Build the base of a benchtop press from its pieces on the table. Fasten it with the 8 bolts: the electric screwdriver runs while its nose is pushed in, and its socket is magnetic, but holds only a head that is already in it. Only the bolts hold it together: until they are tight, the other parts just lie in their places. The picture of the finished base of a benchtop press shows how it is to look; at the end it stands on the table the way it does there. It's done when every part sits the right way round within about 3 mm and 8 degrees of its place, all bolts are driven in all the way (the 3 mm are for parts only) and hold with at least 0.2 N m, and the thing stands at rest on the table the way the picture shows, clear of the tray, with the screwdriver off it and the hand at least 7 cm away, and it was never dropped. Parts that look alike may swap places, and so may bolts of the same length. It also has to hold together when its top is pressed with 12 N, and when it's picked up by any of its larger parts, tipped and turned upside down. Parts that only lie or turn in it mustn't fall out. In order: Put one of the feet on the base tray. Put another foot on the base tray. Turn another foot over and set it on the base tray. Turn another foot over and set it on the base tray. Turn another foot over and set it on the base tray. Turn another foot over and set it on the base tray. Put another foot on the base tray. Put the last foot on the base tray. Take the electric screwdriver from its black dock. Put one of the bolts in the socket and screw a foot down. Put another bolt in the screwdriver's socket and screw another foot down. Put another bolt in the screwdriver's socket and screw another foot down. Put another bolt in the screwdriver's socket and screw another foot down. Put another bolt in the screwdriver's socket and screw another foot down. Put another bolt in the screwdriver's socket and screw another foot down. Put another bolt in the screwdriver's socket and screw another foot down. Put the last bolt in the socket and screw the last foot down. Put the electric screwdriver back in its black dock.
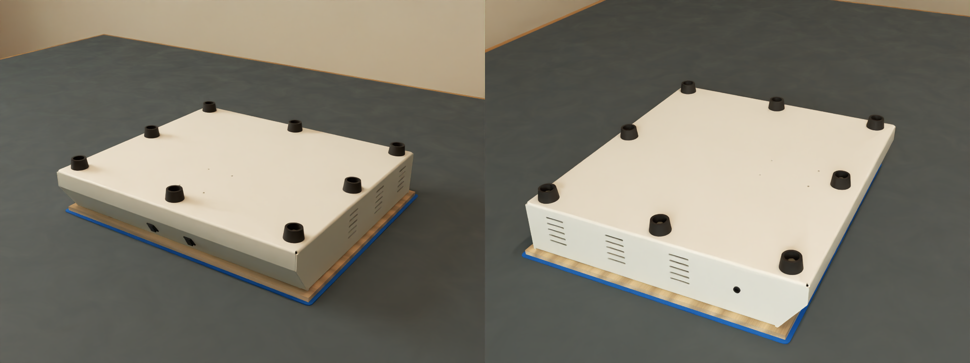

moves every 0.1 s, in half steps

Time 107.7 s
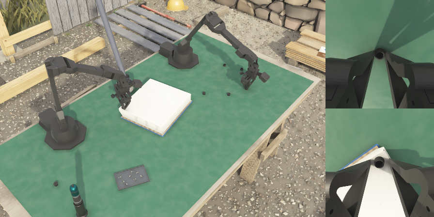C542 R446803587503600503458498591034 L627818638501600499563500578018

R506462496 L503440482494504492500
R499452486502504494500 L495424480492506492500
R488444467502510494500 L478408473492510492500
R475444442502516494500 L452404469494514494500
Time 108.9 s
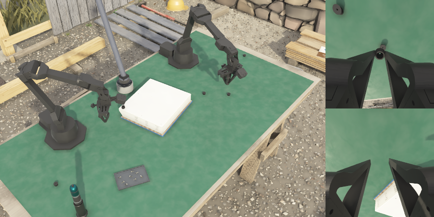C542 R426794550505600502502498600034 L590797624501600499585500553018

R427502372498580492500 L365436450494540498500
R427504372498586492500 L363436448492540498500
R429504368498590494500 L361442448492542498500
R430502364498592496500 L361452446492542498500
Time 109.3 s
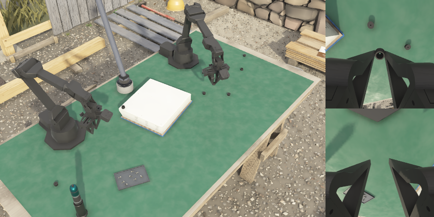C542 R414795530508600498545498589034 L569792617500600499594500534018

R430504364498592498500 L363460446494542498500
R425506368500590500500 L363464450494540498500
R423508367502584502500 L372476455494538500500
R424506365502578500500 L386494461494532500500
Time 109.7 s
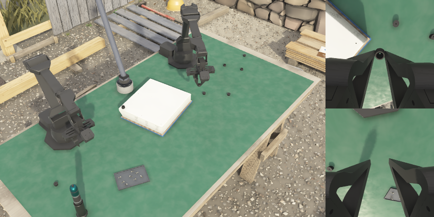C542 R402797509505600496582498557034 L547789610500600499599500513018

R422508365500572500500 L412510471496524500500
R422510365498564500500 L437522484496516500500
R423514367498556500500 L460524492
R423518369496550500500 L480520497498504500500
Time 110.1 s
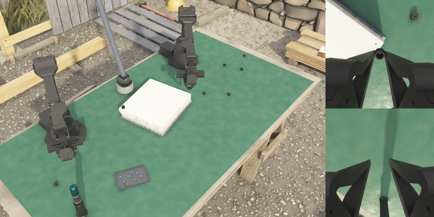C542 R389800490502600497597499524034 L535793608500600498600500501018

R427524378496542500500 L490512499
R432530390494536500500
R445534411494526500500
R460536434494518500500
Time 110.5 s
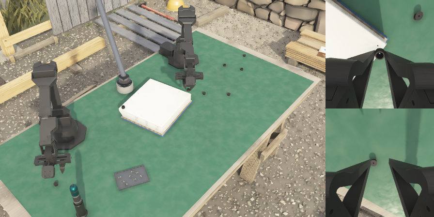C542 R378806474501600496600499503034 L535795608500600499600500501018

R474532458496510500500
R485526479498506500500
R491514487498502500500
R494504492
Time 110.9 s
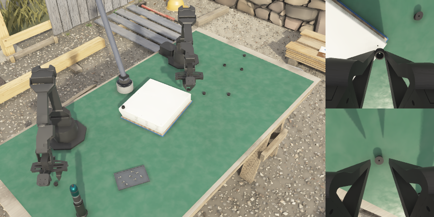C542 R375812470501600497600499499034 L535796608500600499600500501018

hold
hold
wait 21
R496500496 L494496498
R496504494 L494500498
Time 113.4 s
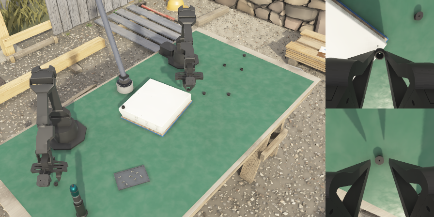C542 R375812470501600496600499499034 L535796608500600499600500501018

R496510492 L492508498
R496518492 L490516499
R496522492 L490522501
R496522494 L490524501
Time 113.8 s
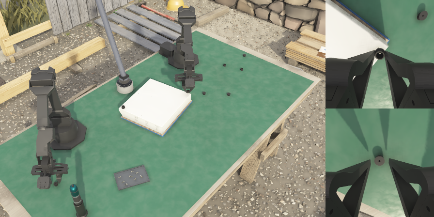C542 R375815469501600496600499500034 L534799608500600499600500501018

R496518494 L490522501
R496514496498502500478 L490518501
L492512500
L492506498498500500516
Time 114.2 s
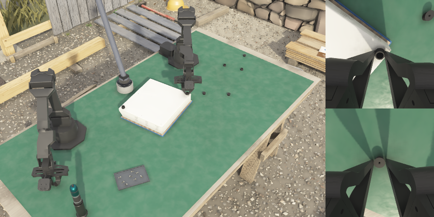C542 R375818469501600496600499500019 L533803609500600499600500501020

L494500498
hold
hold
hold
R496498498500502500490
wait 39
L490494497
R496488494496502498500 L494480494494500502500
R499474488494502498500 L499462490492502502500
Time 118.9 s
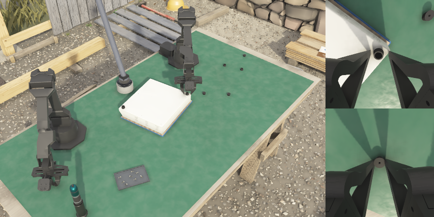C542 R375818469501600496600499499018 L534803609501600499600499501034

R504460496494504494500 L499446486492502508500
R514446509497506488500 L497430486491506516500
R532434528497508478500 L495422480490512529500
R553428547498512466500 L491422475491518544500
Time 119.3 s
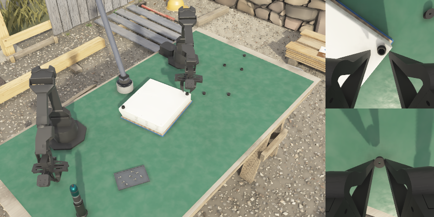C542 R378812472508600497600492496018 L532799608491600500599509496034

R578430569497512454500 L482420469485524557500
R597434582497512446500 L472418462476530569500
R607440588495512442500 L462424456466534572500
R613444593493510442500 L457424449456534574500
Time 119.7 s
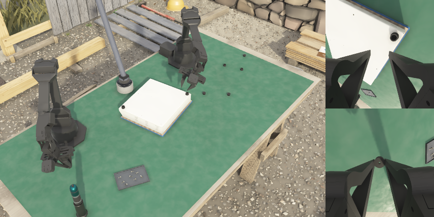C542 R392803485535593495593464490018 L528789604456590495588542475034

R615448593489506441500 L453426447446528573500
R615450593487504441500 L449432447440524571500
R613452595487500441500 L447434445434516568500
R613454597487496441500 L445440445430510564500
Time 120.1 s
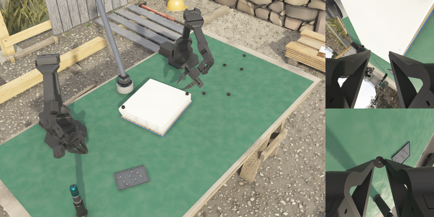C542 R410796500562578490577437491018 L519780596425562480562558447034

R613454599491490443500 L439440442426504562500
R613456599495484446500 L433442442424498560500
R612456601503478450500 L431446444429494554500
R610458602509474454500 L429452448433490548500
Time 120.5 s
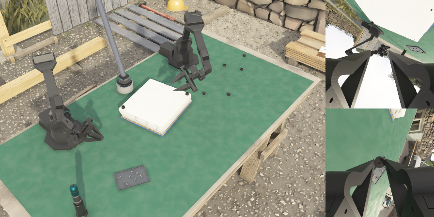C542 R427790516582557496557418499018 L510773588411525463545547424034

R610456602514470459500 L431462454446488539500
R612452601520466461500 L440470461460488530500
R612454601526466465500 L454474467475490521500
R612454601530468470500 L467474474483494513500
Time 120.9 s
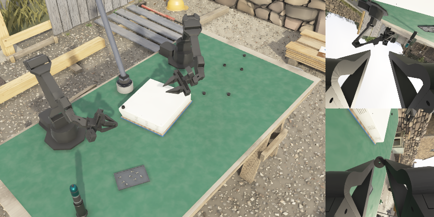C542 R444785532590540517541409498018 L501771582411503455543537418034

R612450603532470472500 L481476483
R614450607532472474500
R614450607531476476500
R614452605531480478500 L496476494492500500500
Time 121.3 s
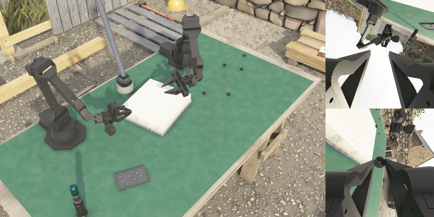C542 R461779549590525537531406487018 L500771581411501454543537418034

R614452605529486478500
R614452603527490478500
R613452599525496479500
R611456594525500481500
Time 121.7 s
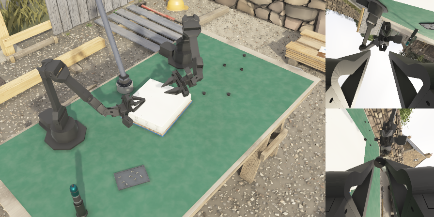C542 R478775566589511544523406475018 L500771581411501454543537418034

R601460582521504483500
R590468571517506487500
R569472552513504491500
R550476535
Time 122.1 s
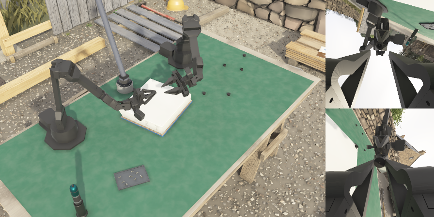C542 R491772576590503543519408467018 L500771581411501454543537418034

R533478518504502494500
hold
hold
hold
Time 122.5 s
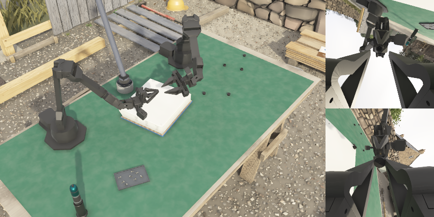C542 R493772577591503542519408466018 L500771581411501454543537418034

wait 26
L494478496
L490480495
L486480491
L477478489
L469476484
